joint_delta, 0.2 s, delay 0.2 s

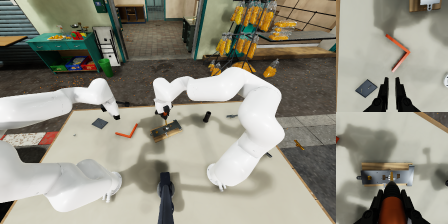R joints 35 4 8 117 -6 60 23, 426 -22 196, 4 -8 -100, 38 -92 9, 36. L joints 39 -21 -34 139 -14 59 -59, 430 311 198, 0 0 -100, -96 -28 0, 13. Camera -83 -6 805, 65 -5 -76, -8 -100 0

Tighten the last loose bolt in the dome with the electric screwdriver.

R499503500506503494497484
